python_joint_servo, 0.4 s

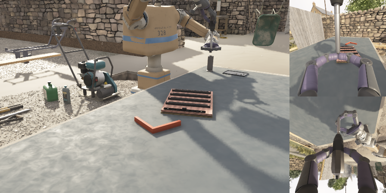R joints 131 35 -93 92 -65 28 13, 476 -124 1118, 33 53 -78, -87 49 -3, 22, tips 0 -19 146, 0 20 145. L joints 63 17 -83 93 4 -7 151, 484 -124 963, 41 -91 -1, -91 -41 0, 0, tips 0 7 129, 0 -6 130. Torso joints 406. Base. Camera 1080 -1542 1196, -57 75 -33, 80 60 0
right.servo_j([2.286, 0.605, -1.627, 1.607, -1.135, 0.490, 0.221])
right.gripper.move(0.022)
right.move_thumb(0.000, -0.019, 0.146)
right.move_index(0.000, 0.020, 0.145)
left.servo_j([1.101, 0.305, -1.443, 1.623, 0.076, -0.121, 2.637])
left.gripper.move(0.000)
left.move_thumb(0.000, 0.007, 0.129)
left.move_index(0.000, -0.006, 0.130)
torso.move(0.406)
base.move(0.000, 0.000, 0.000)

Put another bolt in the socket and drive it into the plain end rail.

right.servo_j([2.287, 0.605, -1.627, 1.606, -1.136, 0.492, 0.221])
right.gripper.move(0.007)
right.move_thumb(0.000, 0.012, 0.130)
right.move_index(0.000, -0.026, 0.114)
left.servo_j([1.108, 0.307, -1.436, 1.628, 0.067, -0.125, 2.644])
left.gripper.move(0.001)
left.move_thumb(0.000, 0.005, 0.128)
left.move_index(0.000, 0.000, 0.127)
